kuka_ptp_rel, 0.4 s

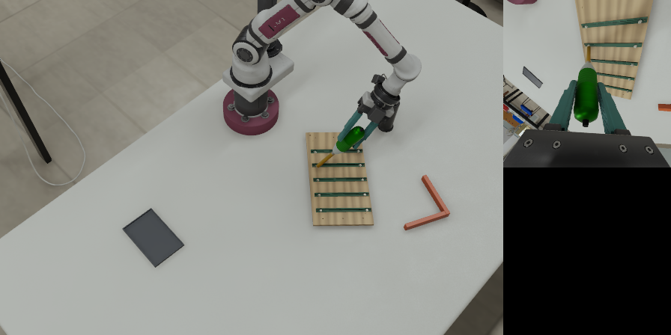R joints -21 30 101 -51 86 64, 340 23 168, -15 -50 -85, 78 47 -42, 35. Camera 769 -769 1345, -39 39 -83, 71 71 0

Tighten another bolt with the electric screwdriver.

PTP_REL {A1 0.79, A2 -2.94, A3 1.41, A4 0.07, A5 -0.61, A6 -0.44}
GRIP(0.0)
